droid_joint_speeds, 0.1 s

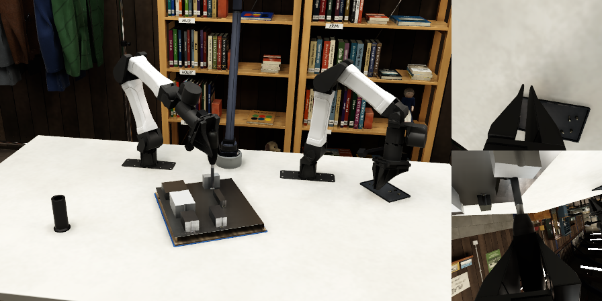R joints 54 -27 139 3 90 0, 268 -16 160, 53 73 -43, -80 59 1, 33. L joints -68 4 116 56 77 49, 225 518 64, 22 -3 -97, -87 -45 -19, 10. Camera 1689 208 791, -91 -12 -40, -14 99 2

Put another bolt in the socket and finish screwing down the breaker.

[0.00, 0.00, 0.00, 0.00, 0.00, 0.00, 0.70, -0.62, 0.08, -0.06, 0.08, 0.24, -0.34, 0.86]
